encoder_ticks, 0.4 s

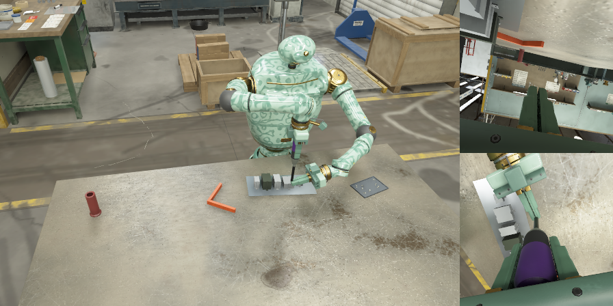R joints 122 25 -93 84 -114 120 -63, 550 -118 275, 0 0 -100, 99 -15 0, 37. L joints 69 19 -72 78 140 -42 116, 551 -106 115, 2 -98 -22, 100 2 0, 2. Torso joints 228. Base. Camera 1588 -602 1090, -79 17 -59, 20 98 1
3436,2335,994,3003,745,3413,1332,37,2838,2262,1226,2933,3639,1572,3362,2,228,0,0,2048

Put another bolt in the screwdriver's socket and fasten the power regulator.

3437,2334,993,3003,745,3414,1332,20,2838,2263,1226,2934,3639,1573,3363,17,228,0,0,2048
